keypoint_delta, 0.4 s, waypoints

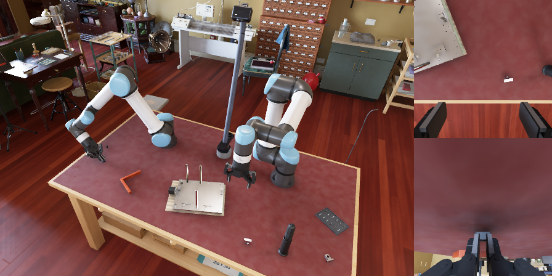R -674 1225 1367, 62 70 -35, 49 0 87, 8. L 162 939 888, -1 100 -1, 91 0 -42, 85. Camera 1252, 1 61 79, 100 -2 0

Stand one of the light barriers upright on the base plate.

R501502500493502491503502509 L500500500
